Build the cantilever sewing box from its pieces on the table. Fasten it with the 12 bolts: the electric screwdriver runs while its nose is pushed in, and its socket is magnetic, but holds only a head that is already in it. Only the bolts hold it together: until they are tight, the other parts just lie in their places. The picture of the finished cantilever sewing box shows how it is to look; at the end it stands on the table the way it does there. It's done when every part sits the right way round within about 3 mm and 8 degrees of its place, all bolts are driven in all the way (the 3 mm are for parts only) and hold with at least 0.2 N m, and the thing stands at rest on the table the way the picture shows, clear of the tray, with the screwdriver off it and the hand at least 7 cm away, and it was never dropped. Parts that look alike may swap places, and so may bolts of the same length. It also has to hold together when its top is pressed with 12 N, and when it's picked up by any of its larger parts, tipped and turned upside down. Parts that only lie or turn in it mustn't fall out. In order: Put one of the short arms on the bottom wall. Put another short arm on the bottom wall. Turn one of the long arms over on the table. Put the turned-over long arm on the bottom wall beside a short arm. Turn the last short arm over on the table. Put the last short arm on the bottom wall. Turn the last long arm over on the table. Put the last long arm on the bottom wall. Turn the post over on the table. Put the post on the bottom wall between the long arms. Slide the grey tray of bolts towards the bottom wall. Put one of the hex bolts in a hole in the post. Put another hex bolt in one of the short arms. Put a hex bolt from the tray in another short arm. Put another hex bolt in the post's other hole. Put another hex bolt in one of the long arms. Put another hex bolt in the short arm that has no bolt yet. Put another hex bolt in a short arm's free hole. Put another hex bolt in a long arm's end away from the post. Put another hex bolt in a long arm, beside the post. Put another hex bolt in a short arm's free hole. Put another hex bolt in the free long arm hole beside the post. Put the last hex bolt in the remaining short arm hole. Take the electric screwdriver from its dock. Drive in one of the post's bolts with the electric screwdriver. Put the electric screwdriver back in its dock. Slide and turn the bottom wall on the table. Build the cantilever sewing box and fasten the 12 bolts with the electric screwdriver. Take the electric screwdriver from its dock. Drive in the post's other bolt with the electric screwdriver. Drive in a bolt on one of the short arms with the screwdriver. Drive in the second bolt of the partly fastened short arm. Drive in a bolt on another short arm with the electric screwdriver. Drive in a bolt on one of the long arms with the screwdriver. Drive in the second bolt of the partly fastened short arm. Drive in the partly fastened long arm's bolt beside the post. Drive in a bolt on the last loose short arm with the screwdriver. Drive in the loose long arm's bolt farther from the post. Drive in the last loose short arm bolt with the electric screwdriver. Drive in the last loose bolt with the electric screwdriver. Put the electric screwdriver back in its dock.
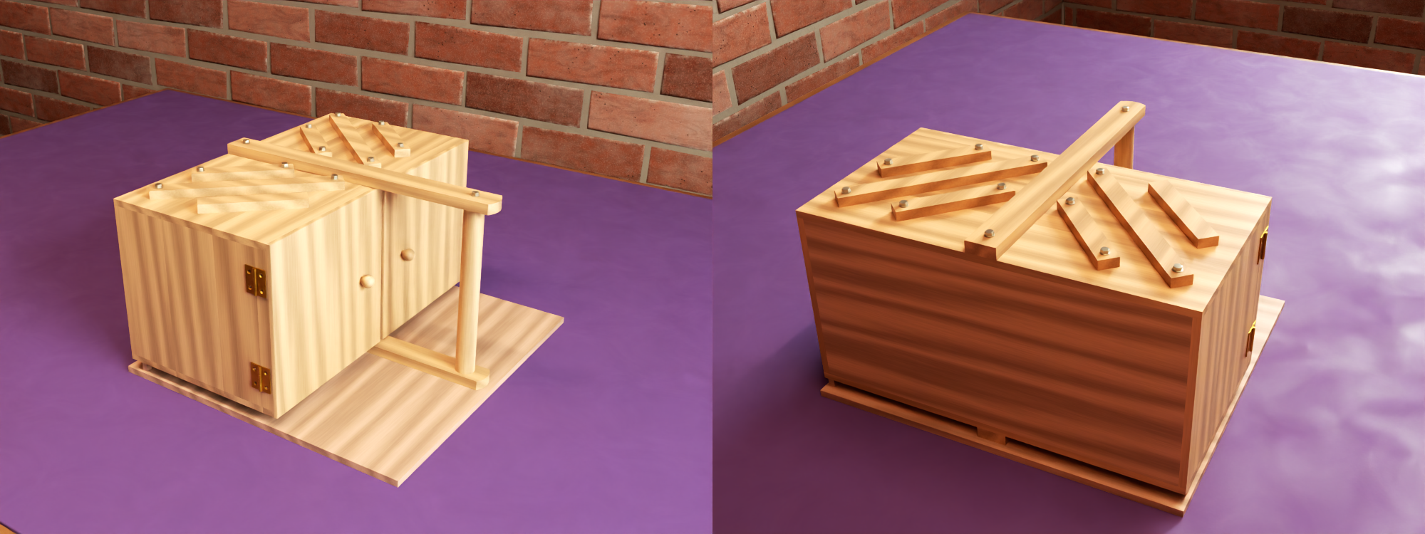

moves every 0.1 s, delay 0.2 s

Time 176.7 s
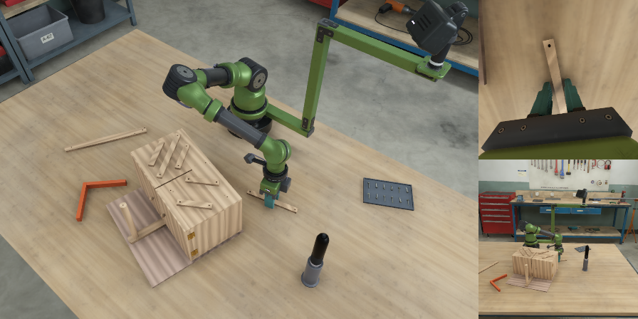C549 R521746420500600500544500590027e458659454

hold
hold
hold
hold
hold
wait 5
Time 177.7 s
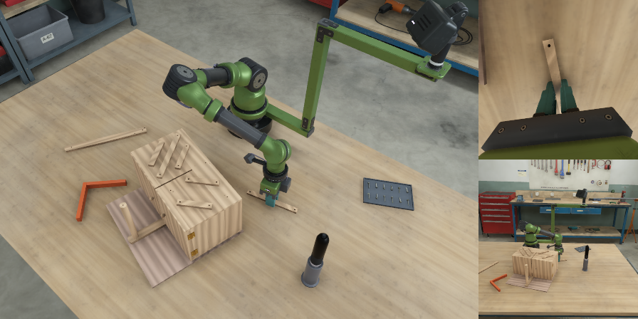C549 R521746420500600500544500590014e458659454

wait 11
R500500500
R500498500
R500492500
R500484500
R499475500
R498468499
R496461499500499500500e498483516
R494456499500498500500
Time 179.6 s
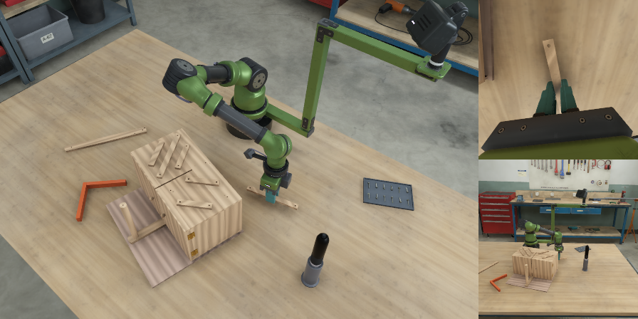C549 R521738420500600500544500590014e458653458

R492454497501497500500
R490454495501497500500e501482519
R486456493500497500500
R482458492500496500500
R478461490500496500500
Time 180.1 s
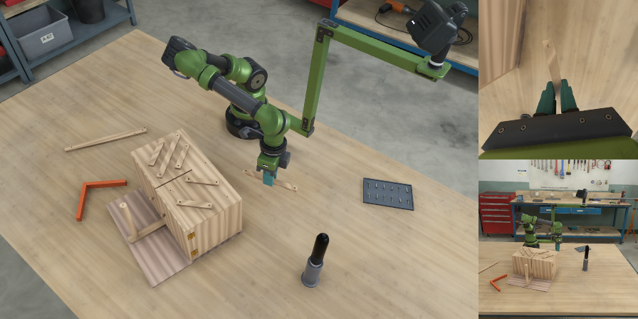C549 R517713419500600500540500592014e457643469

R474464487500496500500e501490513
R469470485500495501500
R464477484500495501500
R460483482500495501500
R458489481500494500500e497502501
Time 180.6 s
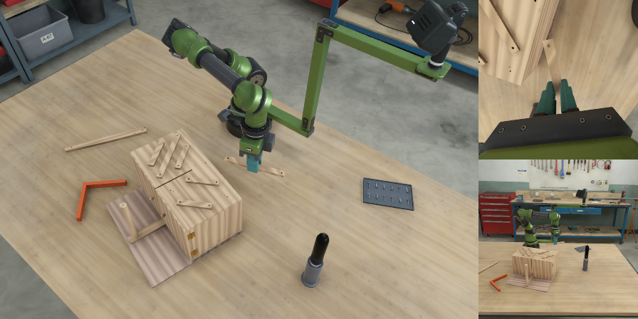C549 R503694412500600500532500595014e458637476

R458497481500494500500
R458505481500493501500
R462511483500493501500
R468516486500494500500e490514493
R476518489500495500500
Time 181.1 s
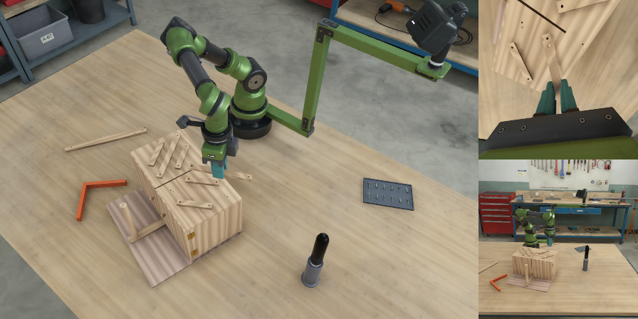C549 R482691403500600501522499598014e457639476

R484517492499496501500
R491512495499497501500
R496508498
hold
hold
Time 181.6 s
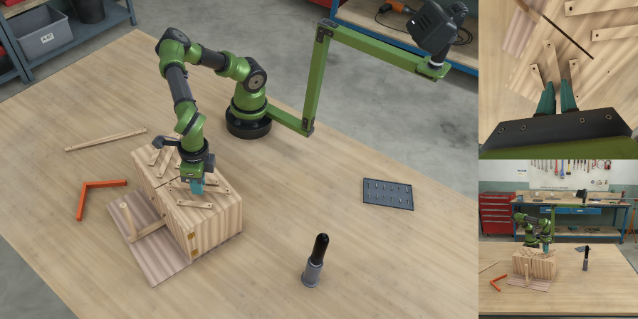C549 R470700397500600500513500599014e453645473

R500500500
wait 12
R500502500
R500504500
R500505500
R500505500
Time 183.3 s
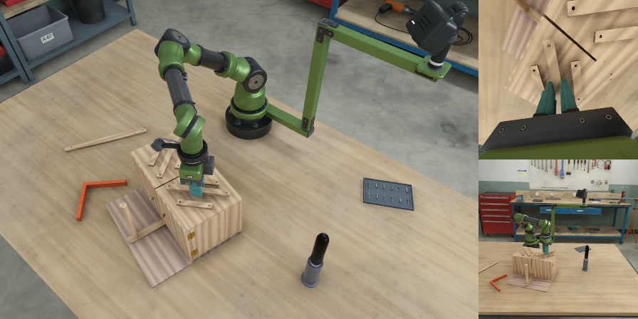C549 R470701397500600500513500599014e452645473

R500505500
R500504500
hold
R500502500
R500503500
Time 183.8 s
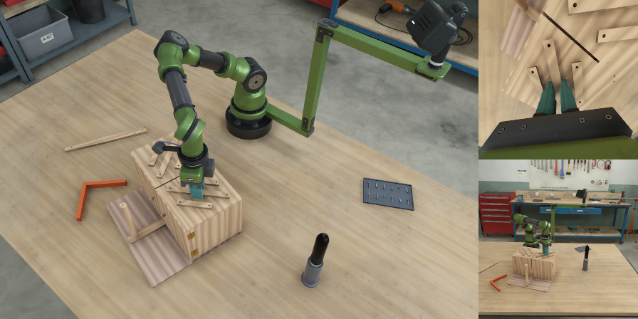C549 R471703397500600500513500599014e452646472

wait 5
R499503499
hold
hold
hold
R500503499
hold
R500503500
hold
R500502501
R499502501
hold
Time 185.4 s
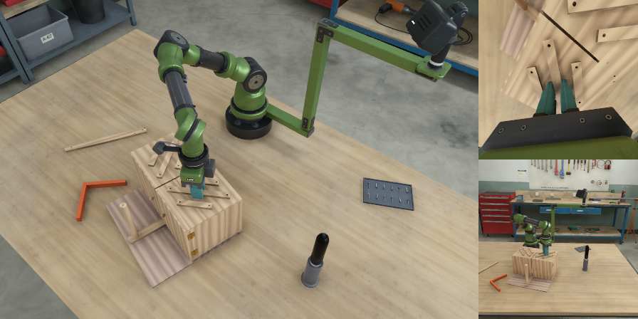C549 R471703397500600500513500599014e452646473

hold
R498502500
R499502499
R500502499
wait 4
R500502500500500500514
R500501500500500500507
hold
hold
